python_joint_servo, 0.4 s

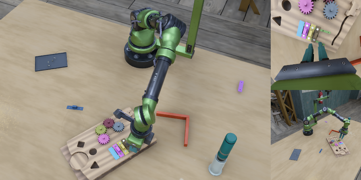R joints -48 56 -44 69 -127 -84 120, 485 189 67, -2 -15 -99, -100 -2 2, 20. Camera 936 397 993, -57 -26 -78, -42 91 0
arm.servo_j([-0.836, 0.975, -0.771, 1.212, -2.210, -1.467, 2.093])
arm.gripper.move(0.020)

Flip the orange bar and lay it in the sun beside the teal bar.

arm.servo_j([-0.703, 0.787, -0.565, 1.416, -2.002, -1.349, 1.526])
arm.gripper.move(0.079)
